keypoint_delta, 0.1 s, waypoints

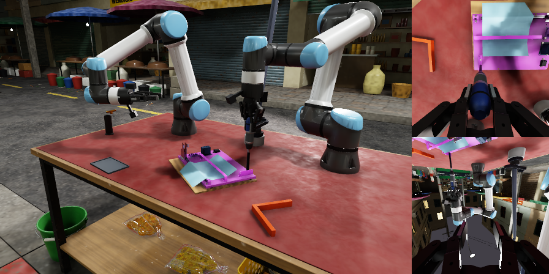R -216 208 1190, 99 0 -11, 11 0 99, 48. L 158 270 967, -1 100 -1, -39 1 92, 29. Camera 482, 0 31 95, 100 0 0

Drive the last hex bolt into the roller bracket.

R499500500 L500503500511500473489500527
